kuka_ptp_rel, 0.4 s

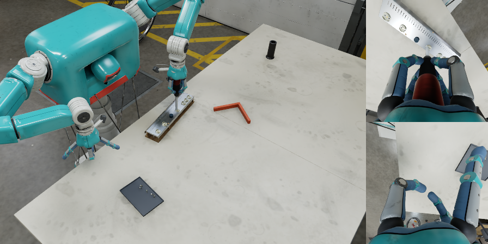R joints 67 80 -63 134 -89 85 -75, 340 -290 139, 0 0 -100, 81 -59 -1, 10, tips 0 -11 111, 93 0 112, 0 12 111, -96 0 108. L joints 125 54 -120 124 -66 51 -106, 363 165 168, -2 -2 -100, -100 0 2, 22, tips 0 19 121, 18 0 122, 0 -17 122, -18 0 121. Torso joints 387. Base. Camera 1098 -713 1091, -45 56 -70, 78 63 0

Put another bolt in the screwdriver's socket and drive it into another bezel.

R: GRIP(9.7)
L: PTP_REL {A1 -0.54, A2 -0.19, A3 -0.25, A4 -0.15, A5 -0.63, A6 -0.38, A7 0.12}
L: GRIP(7.6)
